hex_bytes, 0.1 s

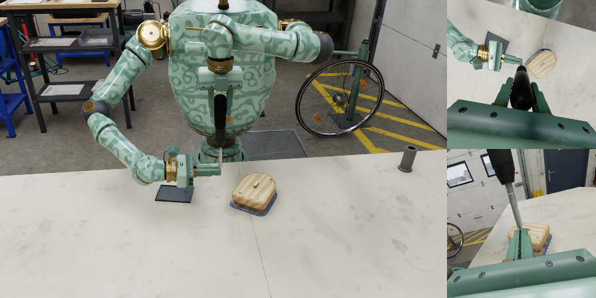R -18 644 906, 99 8 11, 11 0 -99, 2. L -7 444 905, 0 100 0, 99 0 11, 35. Camera 756, 0 53 85, 100 0 0

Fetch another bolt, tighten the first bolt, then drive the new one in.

80E809809800800800F80800800800800800800C6A
